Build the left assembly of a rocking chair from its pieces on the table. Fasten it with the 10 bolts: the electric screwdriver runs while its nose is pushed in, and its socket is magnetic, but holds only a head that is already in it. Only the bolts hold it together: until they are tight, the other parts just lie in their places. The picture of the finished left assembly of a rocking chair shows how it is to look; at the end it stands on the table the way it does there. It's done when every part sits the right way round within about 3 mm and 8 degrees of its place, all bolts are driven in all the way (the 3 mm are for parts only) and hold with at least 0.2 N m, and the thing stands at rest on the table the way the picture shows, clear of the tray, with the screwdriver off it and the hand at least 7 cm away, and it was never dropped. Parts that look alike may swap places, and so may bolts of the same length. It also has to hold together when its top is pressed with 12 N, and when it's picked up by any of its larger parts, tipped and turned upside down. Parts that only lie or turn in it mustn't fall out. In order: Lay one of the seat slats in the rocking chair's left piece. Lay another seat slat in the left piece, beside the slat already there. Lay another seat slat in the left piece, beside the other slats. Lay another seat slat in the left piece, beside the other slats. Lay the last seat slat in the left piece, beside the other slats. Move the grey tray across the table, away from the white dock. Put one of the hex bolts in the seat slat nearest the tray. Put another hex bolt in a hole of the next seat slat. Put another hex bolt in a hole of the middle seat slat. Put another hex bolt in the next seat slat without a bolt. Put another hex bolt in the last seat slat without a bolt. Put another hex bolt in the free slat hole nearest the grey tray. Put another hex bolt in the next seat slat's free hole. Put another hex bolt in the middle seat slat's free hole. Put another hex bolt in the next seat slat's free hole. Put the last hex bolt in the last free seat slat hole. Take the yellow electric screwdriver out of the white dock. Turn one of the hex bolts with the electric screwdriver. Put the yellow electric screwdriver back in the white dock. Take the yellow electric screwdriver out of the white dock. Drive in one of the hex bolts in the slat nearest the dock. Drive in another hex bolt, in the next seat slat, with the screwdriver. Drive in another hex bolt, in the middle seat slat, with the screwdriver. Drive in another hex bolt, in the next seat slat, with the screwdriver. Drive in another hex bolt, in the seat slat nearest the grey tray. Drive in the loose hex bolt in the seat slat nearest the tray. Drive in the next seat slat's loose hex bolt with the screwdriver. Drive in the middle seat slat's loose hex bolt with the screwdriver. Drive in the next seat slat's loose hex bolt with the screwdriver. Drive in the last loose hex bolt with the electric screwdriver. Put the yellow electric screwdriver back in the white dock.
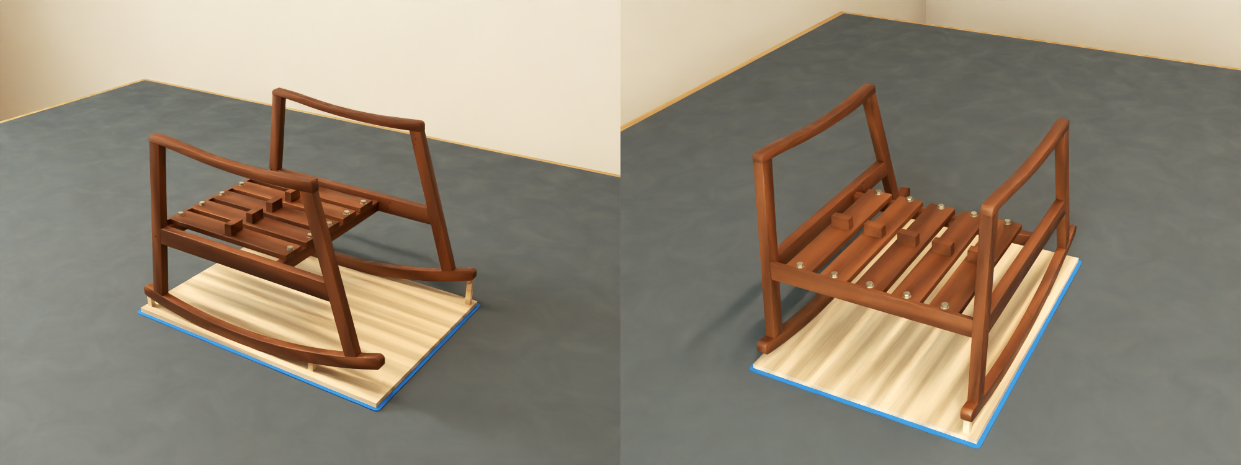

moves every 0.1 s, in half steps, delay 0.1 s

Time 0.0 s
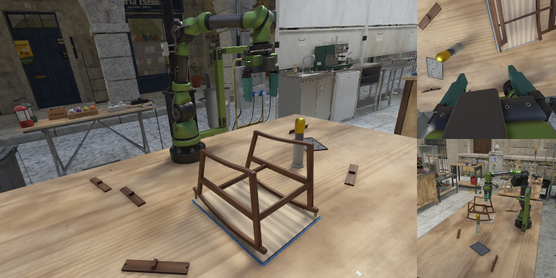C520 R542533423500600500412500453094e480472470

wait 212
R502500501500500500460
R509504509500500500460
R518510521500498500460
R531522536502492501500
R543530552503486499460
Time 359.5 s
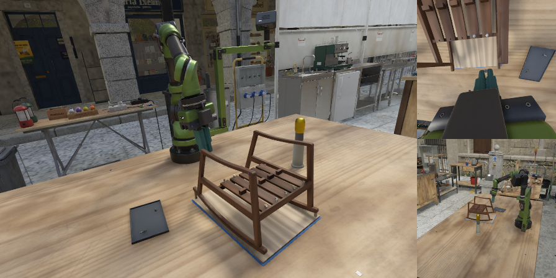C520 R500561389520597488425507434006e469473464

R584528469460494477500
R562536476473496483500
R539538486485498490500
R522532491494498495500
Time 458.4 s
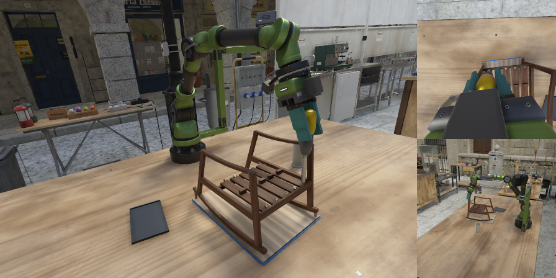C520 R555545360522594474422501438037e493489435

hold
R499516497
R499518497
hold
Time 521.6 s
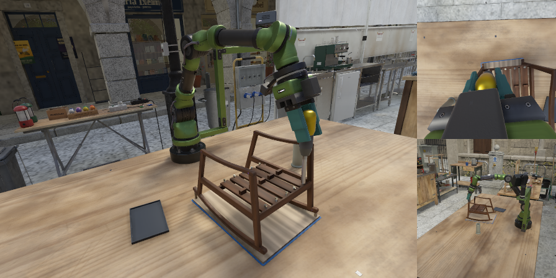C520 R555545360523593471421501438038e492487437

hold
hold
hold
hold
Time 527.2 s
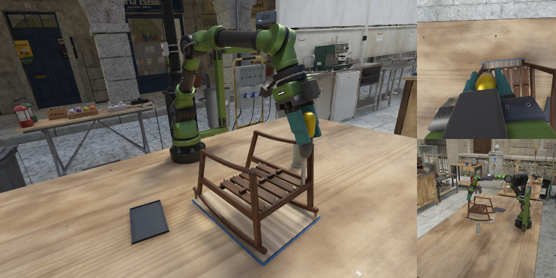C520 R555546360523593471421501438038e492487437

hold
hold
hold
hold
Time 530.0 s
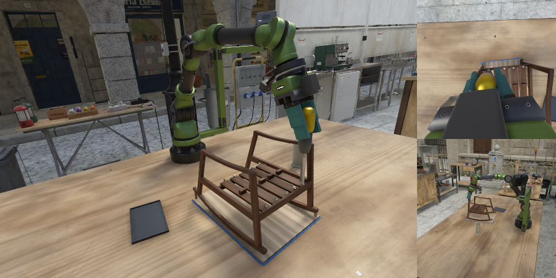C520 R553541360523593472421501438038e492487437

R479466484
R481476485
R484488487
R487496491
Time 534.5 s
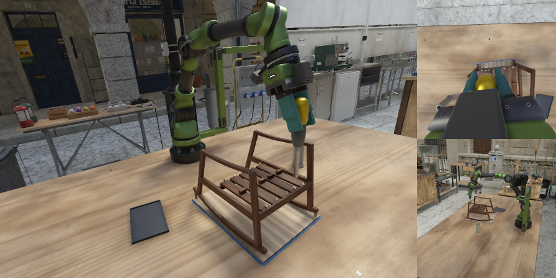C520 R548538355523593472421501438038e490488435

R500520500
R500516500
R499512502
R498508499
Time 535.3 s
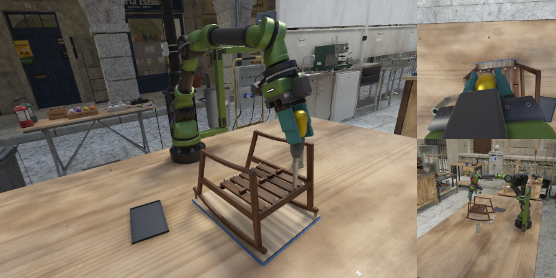C520 R548544355523593471421501438038e489487435

R502504501
R504502502
hold
hold
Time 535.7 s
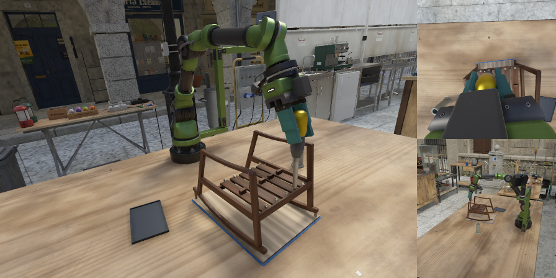C520 R548544356523593471421500438038e490487435

hold
hold
hold
hold
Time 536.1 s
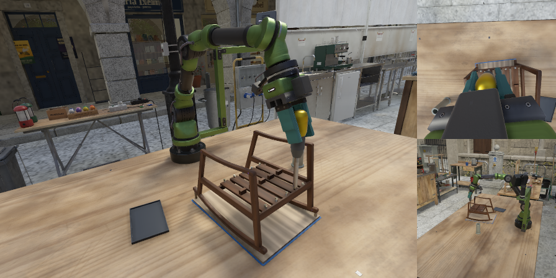C520 R548544356523593471421500438038e490487435

hold
hold
hold
hold
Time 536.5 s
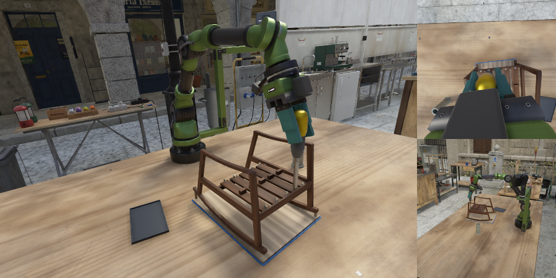C520 R548544356523593471421500438038e490487435

R498504499
R498508499
R500512500
R502514501
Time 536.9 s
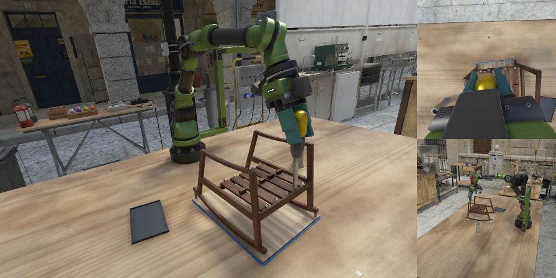C520 R548544355523593471421500438038e489487435

R502516501
R502516501
R502514501
hold
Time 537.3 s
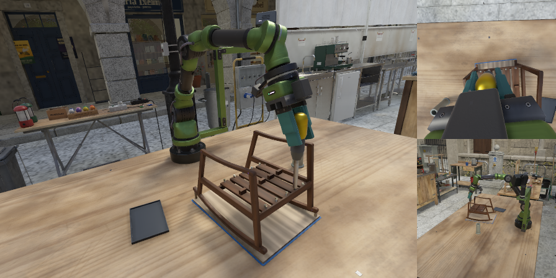C520 R548545356523593471421500438038e489487435

hold
hold
hold
R500512500
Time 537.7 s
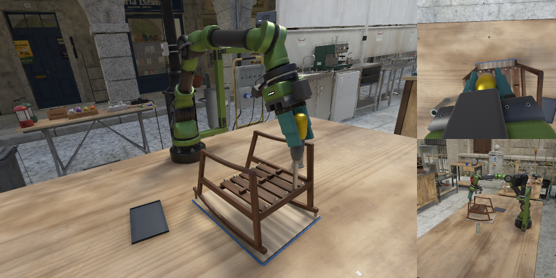C520 R548545356523593471421500438038e489487435

hold
hold
hold
hold
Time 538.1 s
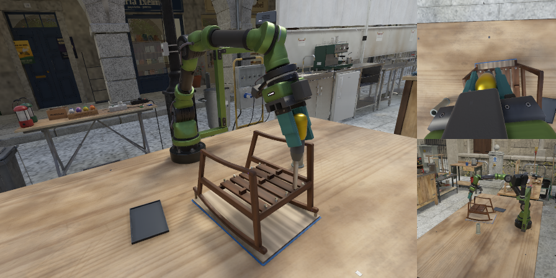C520 R548546356523593471421500438038e489487435

hold
R502512501
hold
hold
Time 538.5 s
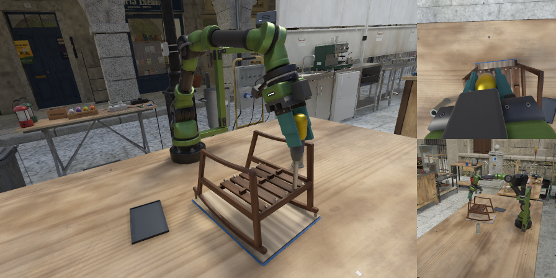C520 R548546356523593471421500438038e490487435

R500512500
hold
hold
R500512500
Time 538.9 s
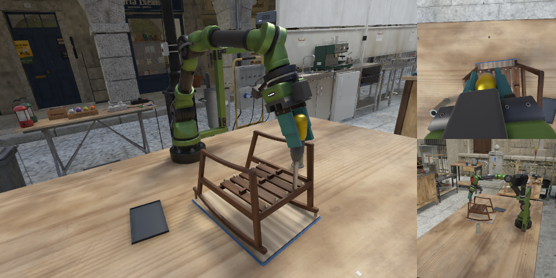C520 R548546356523593471421500438038e489487435

hold
hold
R500512500
hold
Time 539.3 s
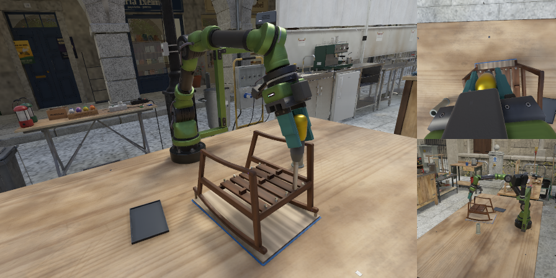C520 R548546356523593471421500438038e489487435

hold
hold
hold
hold
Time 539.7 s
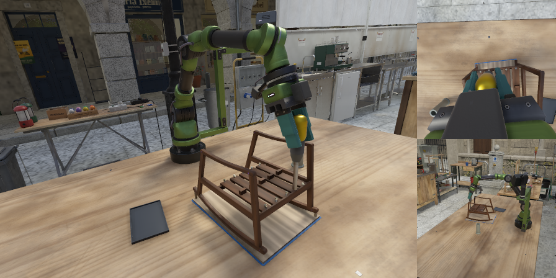C520 R548546356523593471421500438038e489487435

R502512501
hold
hold
hold
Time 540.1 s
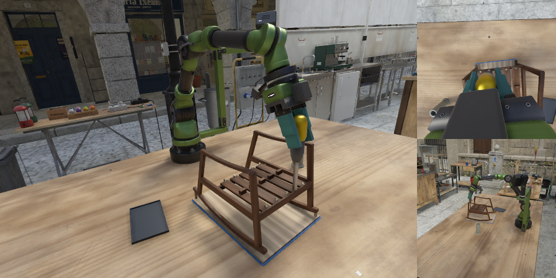C520 R548546356523593471421500438038e490488435

hold
R502512501
hold
R500514500
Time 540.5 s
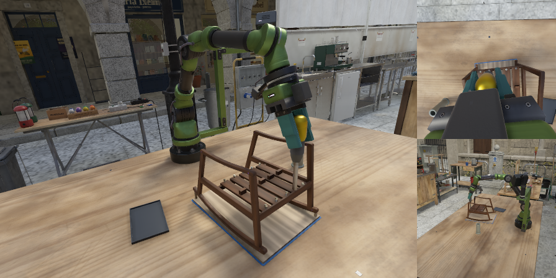C520 R548547356523593471422500438038e490487435

R500512500
R500508500
R500504500
R500500500
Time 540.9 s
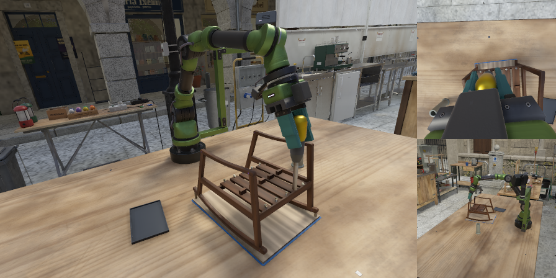C520 R548546356523593471421500438038e489487435

R500500500
R500506500
R500512500
R500516500
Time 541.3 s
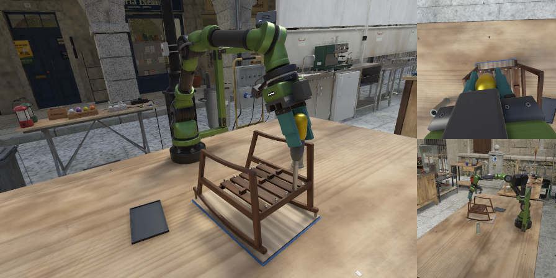C520 R548546356523593471421500438038e489487435

R500518500
R500516500
hold
hold
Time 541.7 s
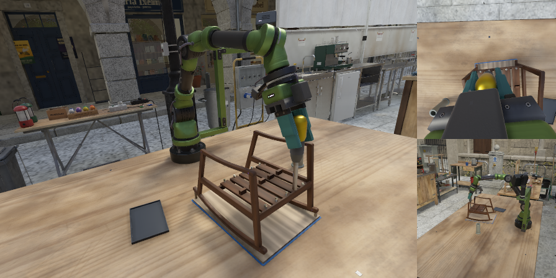C520 R548547356523593471421500438038e489487435

hold
hold
hold
hold
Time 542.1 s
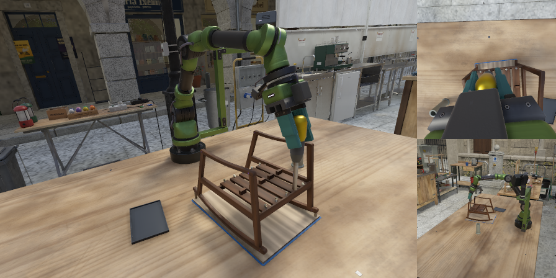C520 R548547356523593471421500438038e489487435

hold
hold
hold
hold
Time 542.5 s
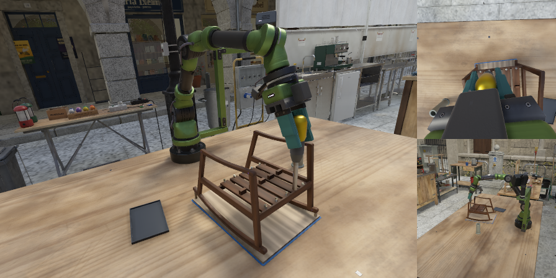C520 R548547356523593471421500438038e489487435

hold
hold
hold
hold
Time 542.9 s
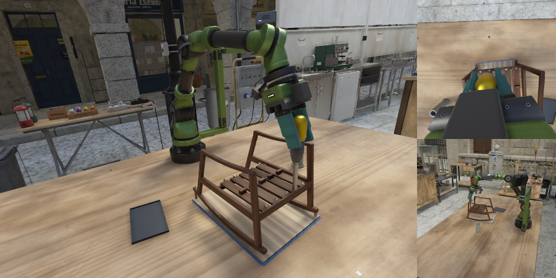C520 R548547356523593471421500438038e489487435

hold
hold
hold
hold
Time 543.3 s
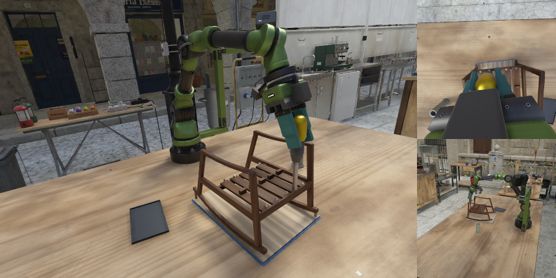C520 R548547356523593471421500438038e489487435

hold
hold
hold
hold
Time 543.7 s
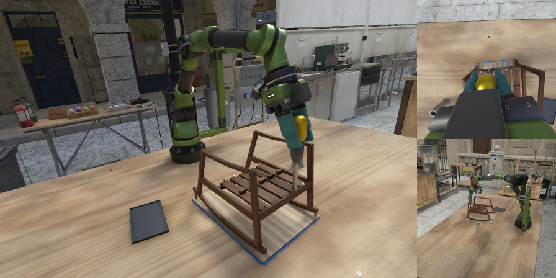C520 R548547356523593471421500438038e489487435

hold
hold
hold
hold
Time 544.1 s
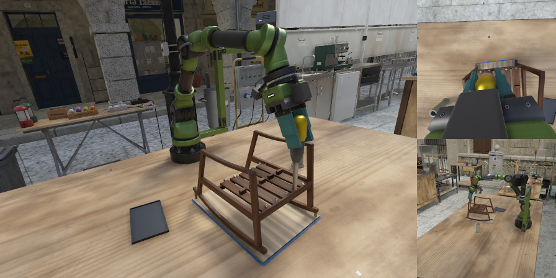C520 R548547356523593471421500438038e489487435

hold
hold
hold
hold
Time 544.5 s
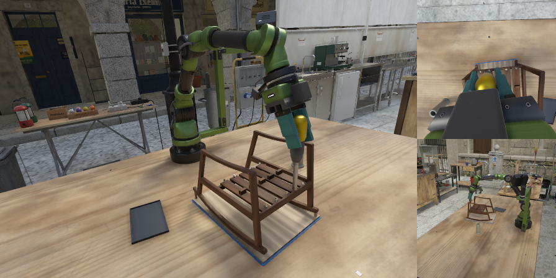C520 R548547356523593471421500438038e489487435

hold
hold
hold
hold
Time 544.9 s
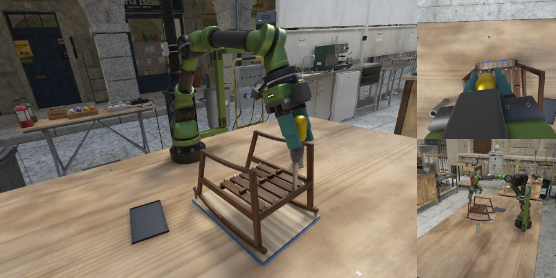C520 R548547356523593471421500438038e489487435

hold
hold
hold
hold
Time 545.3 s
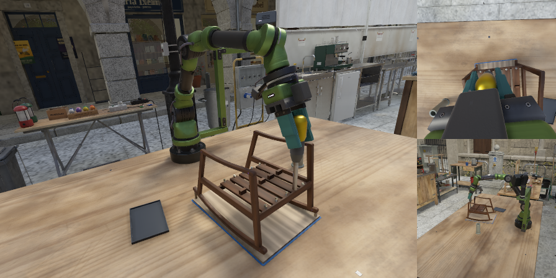C520 R548547356523593471421500438038e489487435

hold
R500510500
R500494500
R497474496
